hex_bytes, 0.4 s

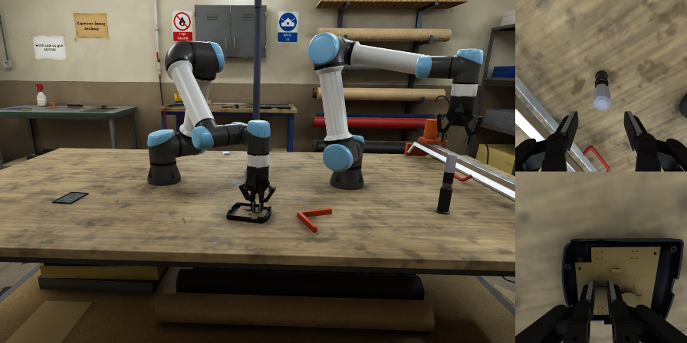R 2 460 1150, -1 100 -1, -97 -1 25, 16. L 694 226 1202, 0 100 0, -85 0 53, 60. Camera 1260, 0 28 96, 100 -1 0

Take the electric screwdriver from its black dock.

8058756B57F380188FC1B8008008008008008004C8
